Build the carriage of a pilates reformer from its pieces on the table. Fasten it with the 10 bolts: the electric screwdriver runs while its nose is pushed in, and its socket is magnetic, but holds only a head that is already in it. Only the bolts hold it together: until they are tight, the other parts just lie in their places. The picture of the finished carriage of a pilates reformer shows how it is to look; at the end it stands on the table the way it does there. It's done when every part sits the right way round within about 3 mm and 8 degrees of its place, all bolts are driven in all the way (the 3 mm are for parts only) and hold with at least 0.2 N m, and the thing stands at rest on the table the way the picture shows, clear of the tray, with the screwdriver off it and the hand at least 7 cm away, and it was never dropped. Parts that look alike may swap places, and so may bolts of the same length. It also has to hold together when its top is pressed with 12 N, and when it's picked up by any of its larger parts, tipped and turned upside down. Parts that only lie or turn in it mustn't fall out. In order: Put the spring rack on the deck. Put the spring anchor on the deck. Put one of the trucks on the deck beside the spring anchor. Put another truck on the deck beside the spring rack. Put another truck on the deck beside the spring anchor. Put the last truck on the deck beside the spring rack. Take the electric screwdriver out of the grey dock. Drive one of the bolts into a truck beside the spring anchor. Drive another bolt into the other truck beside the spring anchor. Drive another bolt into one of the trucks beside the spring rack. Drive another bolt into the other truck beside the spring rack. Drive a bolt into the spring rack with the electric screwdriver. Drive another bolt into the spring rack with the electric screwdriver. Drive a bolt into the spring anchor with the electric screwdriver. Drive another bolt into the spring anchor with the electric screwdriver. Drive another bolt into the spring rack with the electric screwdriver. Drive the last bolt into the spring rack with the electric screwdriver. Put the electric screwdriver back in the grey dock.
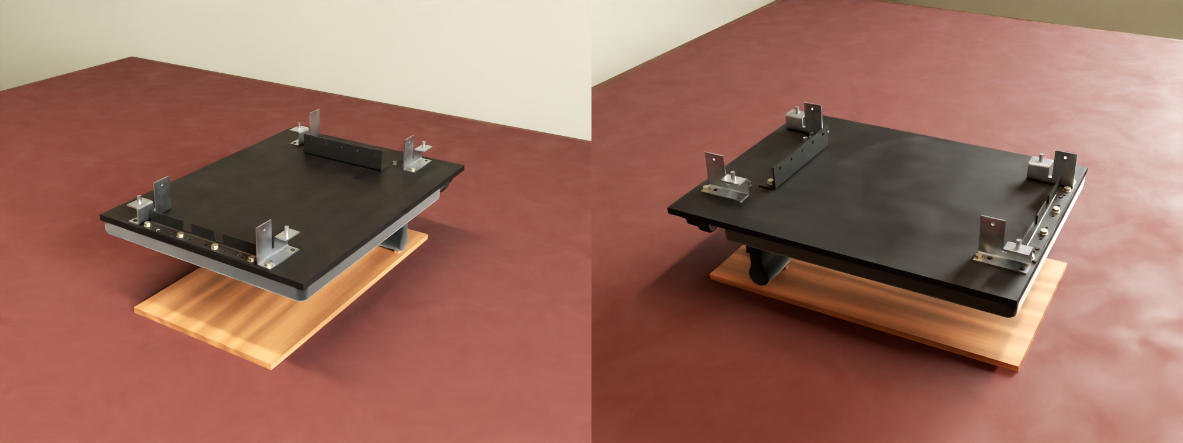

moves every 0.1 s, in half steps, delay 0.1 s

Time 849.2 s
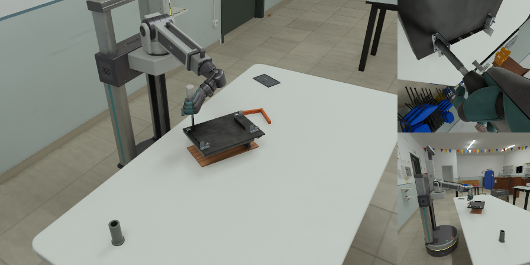C534 R463717620402518498510542410000t537565601i519531574m506529574r492526569l479527569e495688665

hold
Rm500499498
Rt498506497
hold
Rr501503483
Ri500499490
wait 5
Rr500503483
Rt497507496
hold
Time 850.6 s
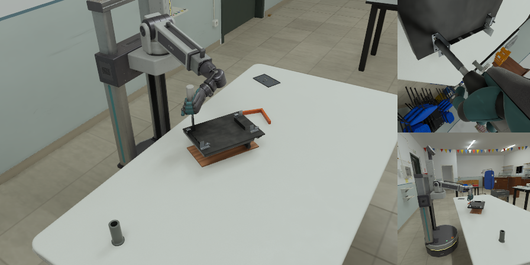C534 R463717620402518498510542410000t537565602i519531574m505529574r492526569l479527569e495688665

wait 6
Rm501500498
Rr499503483
hold
hold
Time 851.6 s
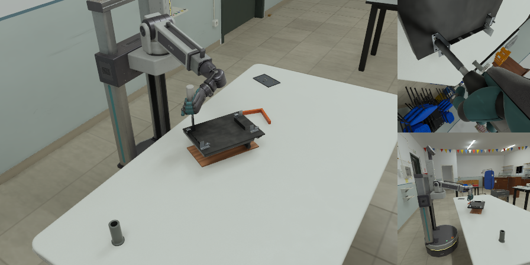C534 R463717620402518498510542410000t537565602i519531574m506529574r491526569l479527569e495688665

hold
hold
Rm500500498
hold
Rr500503483
Rm499500499
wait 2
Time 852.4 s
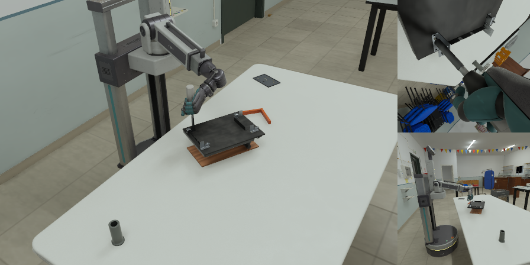C534 R463717620402518498510542410000t536565602i519531574m505529574r492526569l479527569e495688665

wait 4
Rm501500498
hold
Ri501499490
hold
hold
Rt497506496
R502500499r501503483
R502504496
R504506495
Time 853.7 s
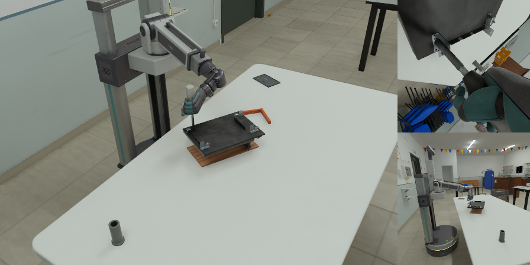C534 R463717620402518498510542410000t536566601i519531574m506529574r492526569l479527569e495688665

hold
hold
Rt498505497m500500498
hold
Rr500503482
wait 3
Rm499500498
hold
hold
Rm500500498
Rr499503483
hold
hold
R502502499
R502506499
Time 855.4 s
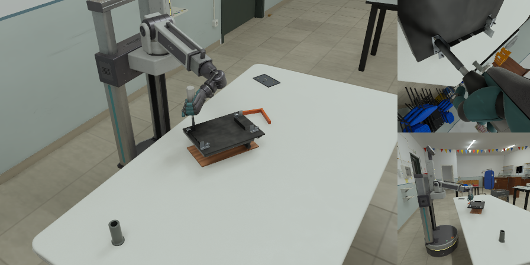C534 R463718620402518498510542410000t536566601i519531574m505529574r491526569l479527569e495688665

R502506499m501500498
R499506498i500499490r500503483
R500506500
R500506500
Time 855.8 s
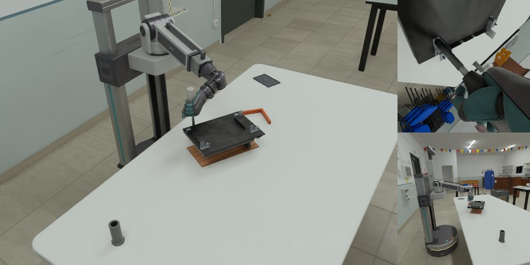C534 R463719620402518498510542410000t536566601i519531573m506529574r491526569l479527569e495690664

R502506499
R502506499
hold
hold
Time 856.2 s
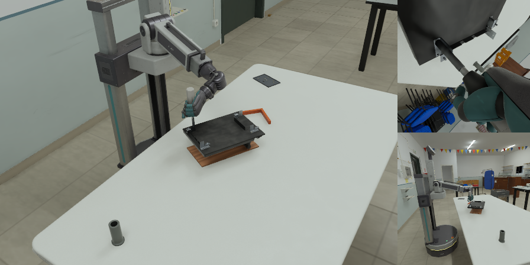C534 R463720620402519498510541410000t536566601i519531573m506529574r491526569l479527569e495690664

R502504499m500500498
hold
R502506499
Rr501503483
